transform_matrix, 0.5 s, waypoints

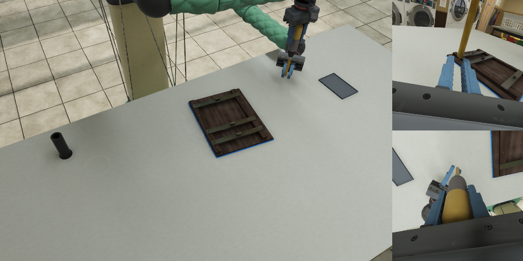R 703 336 293, 0 0 -100, -13 -99 0, 35. L 697 347 115, 65 -76 0, -76 -65 0, 13. Base. Camera 1433 -460 966, -58 30 -76, 47 88 -1
right matrix: 0.991 -0.130 0.002 0.703 -0.130 -0.991 -0.005 0.336 0.002 0.005 -1.000 0.293; gripper: 0.035
left matrix: 0.002 -0.762 0.648 0.697 0.003 -0.648 -0.762 0.347 1.000 0.004 0.001 0.115; gripper: 0.013
base: 0.000 0.000 0.000

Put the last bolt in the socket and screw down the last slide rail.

right matrix: 0.991 -0.130 0.002 0.689 -0.130 -0.991 -0.005 0.284 0.003 0.005 -1.000 0.308; gripper: 0.025
left matrix: 0.092 -0.761 0.642 0.675 -0.103 -0.649 -0.754 0.390 0.990 0.003 -0.138 0.134; gripper: 0.018
base: 0.000 0.000 -0.001
